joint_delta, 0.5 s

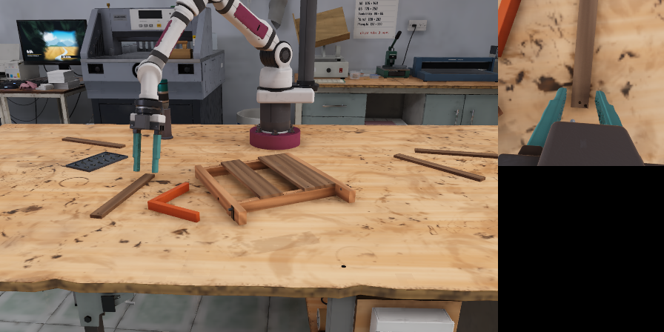R joints 49 47 96 15 30 -66, 349 -341 31, 27 -5 -96, -19 -98 0, 40. Camera 1349 -32 384, -94 -4 -33, -4 100 -1

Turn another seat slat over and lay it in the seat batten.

R499524497521478493497
